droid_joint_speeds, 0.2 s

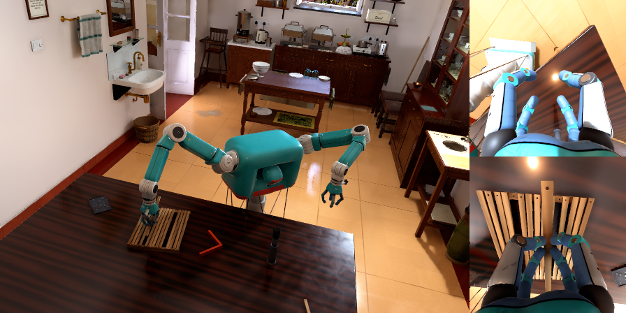R joints 39 138 -97 103 134 -46 118, 98 -700 885, 0 0 -100, -97 -26 0, 14, tips 0 -13 121, 15 0 122, 0 15 122, -15 0 122. L joints 111 71 -105 126 -76 67 121, 373 235 930, 0 0 -100, 64 77 0, 50, tips 0 32 124, 32 0 123, 0 -32 123, -32 0 123. Torso joints 382. Base. Camera 1460 -1084 2069, -74 46 -49, 48 87 8

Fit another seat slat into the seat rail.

[0.14, 0.02, -0.13, -0.08, -0.05, -0.08, 0.01, 1.00, 0.000, 0.000, 0.000, 0.000, 0.000, 0.000, 0.000, 0.000, 0.000, 0.000, 0.000, 0.000, -0.01, -0.10, 0.03, -0.06, 0.02, 0.00, -0.04, 0.60, 0.000, 0.000, 0.000, 0.000, 0.000, 0.000, 0.000, 0.000, 0.000, 0.000, 0.000, 0.000, 0.000, 0.023, 0.008, -0.46]
